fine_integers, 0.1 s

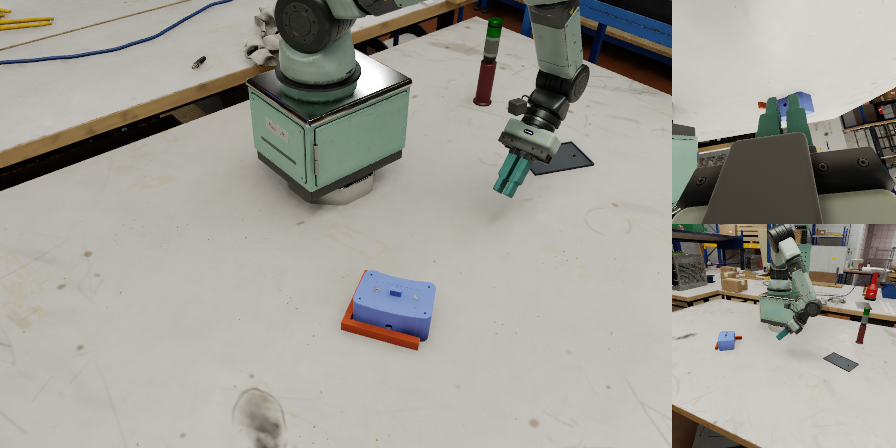R 344 142 109, 12 -66 -74, 99 13 4, 11. Camera 875 -688 816, -59 48 -65, 63 78 0
34359,14212,10948,16622,18625,-6000,1106

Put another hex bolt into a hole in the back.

34474,18179,10820,15703,20334,-4908,1106
